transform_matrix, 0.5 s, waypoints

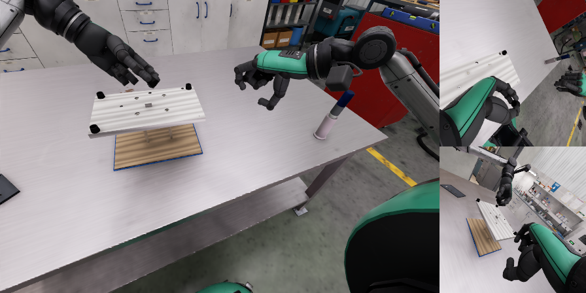R 455 -265 254, 29 21 -93, 76 54 35, 23, tips 16 21 106, 17 73 107, 6 44 74, -10 40 66, -22 39 60. L 549 -63 283, -80 -47 -37, -58 46 68, 11, tips 16 -35 123, 24 -61 125, 7 -61 125, -10 -43 56, -21 -42 51. Base. Head -24 39. Camera 151 -36 493, 59 -32 -74, -40 -91 7
right matrix: -0.579 0.764 0.286 0.455 0.816 0.539 0.210 -0.265 0.006 0.355 -0.935 0.254; gripper: 0.023; thumb: 0.016 0.021 0.106; index: 0.017 0.073 0.107; middle: 0.006 0.044 0.074; ring: -0.010 0.040 0.066; little: -0.022 0.039 0.060
left matrix: 0.148 -0.579 -0.802 0.549 -0.756 0.457 -0.469 -0.063 0.638 0.676 -0.369 0.283; gripper: 0.011; thumb: 0.016 -0.035 0.123; index: 0.024 -0.061 0.125; middle: 0.007 -0.061 0.125; ring: -0.010 -0.043 0.056; little: -0.021 -0.042 0.051
base: 0.000 0.000 0.000
head: -0.423 0.681

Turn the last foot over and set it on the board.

right matrix: -0.581 0.766 0.277 0.455 0.814 0.544 0.204 -0.265 0.006 0.344 -0.939 0.254; thumb: 0.017 0.021 0.106; index: 0.016 0.074 0.107; little: -0.021 0.039 0.060
left matrix: -0.218 -0.582 -0.783 0.538 -0.719 0.639 -0.274 -0.080 0.660 0.503 -0.558 0.267; gripper: 0.000; thumb: 0.016 -0.042 0.122; index: 0.023 -0.058 0.124; middle: 0.006 -0.059 0.123; ring: -0.011 -0.042 0.056
